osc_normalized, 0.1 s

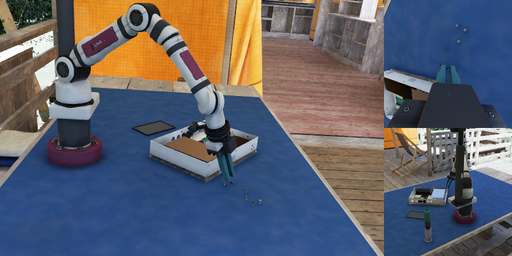R 475 -181 48, 32 19 -93, -62 -70 -35, 11. Camera 283 -1167 557, 7 93 -35, 100 -5 8

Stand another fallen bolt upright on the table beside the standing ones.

[-0.010, 0.023, -0.004, -0.078, 0.031, 0.148, 0.72]
